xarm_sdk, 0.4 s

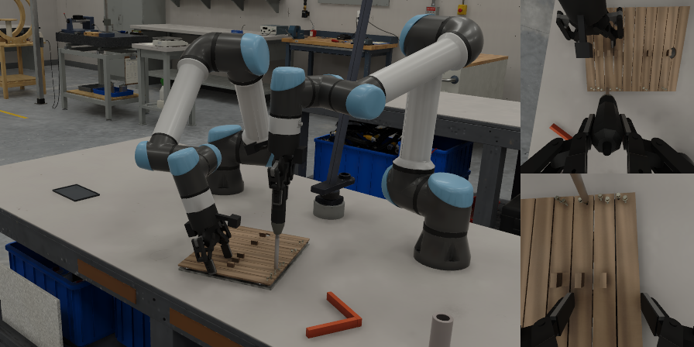R 545 45 30, -17 30 -94, 94 32 -6, 85. L 466 171 227, 2 -1 -100, -95 -32 -2, 35. Camera 1555 1042 698, -72 -62 -29, -66 75 3
right.set_servo_cartesian([544.7, 44.8, 29.9, -176.0, -19.9, 107.5])
right.set_gripper_position(850)
left.set_servo_cartesian([466.1, 170.9, 227.0, -179.1, -0.9, -71.3])
left.set_gripper_position(345)

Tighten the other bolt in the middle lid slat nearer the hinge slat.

right.set_servo_cartesian([544.4, 44.8, 26.9, -176.5, -20.0, 107.7])
left.set_servo_cartesian([467.3, 170.0, 226.5, -179.3, -0.8, -71.3])
left.set_gripper_position(248)
